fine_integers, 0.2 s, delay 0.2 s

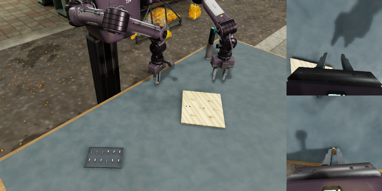R 358 39 26, 0 0 -100, 21 -98 0, 13. L 597 279 58, 0 -4 -100, 68 73 -3, 44. Base. Camera 1074 -717 772, -57 52 -64, 68 74 -1
35822,3914,2578,-31206,-3375,27,1344,59703,27908,5769,11401,29127,-625,4379,0,0,0

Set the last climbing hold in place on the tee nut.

36846,3398,6801,-29446,-1804,-140,1060,56809,23155,7273,11664,27536,-4388,4379,-9,9,3
